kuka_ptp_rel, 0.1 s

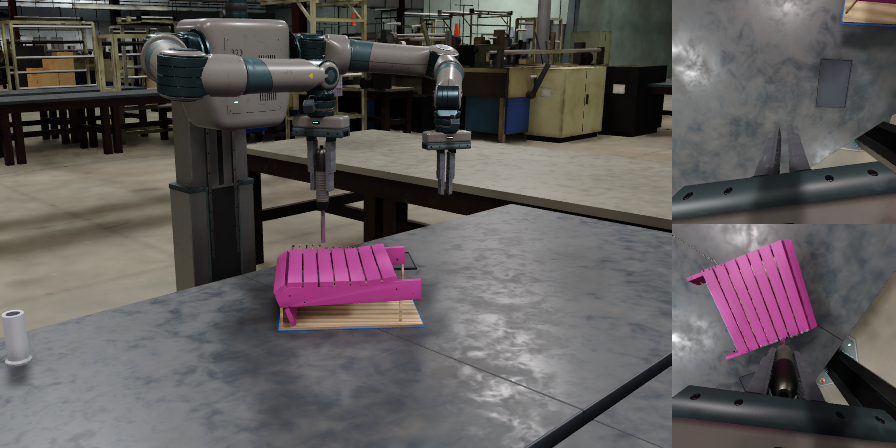R joints 86 29 -92 118 84 -88 -23, 503 -80 257, 0 0 -100, -92 -38 0, 30. L joints 82 65 -100 116 79 -76 24, 505 379 180, 0 -1 -100, -48 -88 0, 12. Torso joints 805. Base. Camera 1766 -1172 582, -72 65 -24, 67 74 -1

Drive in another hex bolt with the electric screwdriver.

R: PTP_REL {A1 -0.12, A2 0.16, A3 -0.08, A4 0.34, A5 -0.16, A6 0.04, A7 0.19}
R: GRIP(0.3)
